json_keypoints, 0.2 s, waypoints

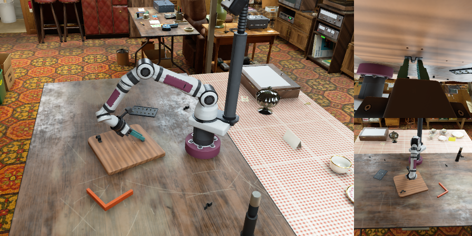R 131 -272 40, -64 33 -70, -46 -89 0, 18. Camera 1142 506 932, -74 -42 -52, -51 86 3
{"arm": {"points": [207.2, -311.3, 123.4, 139.8, -255.1, 39.4, 122.2, -288.7, 39.6]}}

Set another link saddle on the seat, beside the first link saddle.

{"arm": {"points": [208.6, -312.0, 127.4, 141.2, -255.8, 43.4, 123.6, -289.4, 43.6]}}
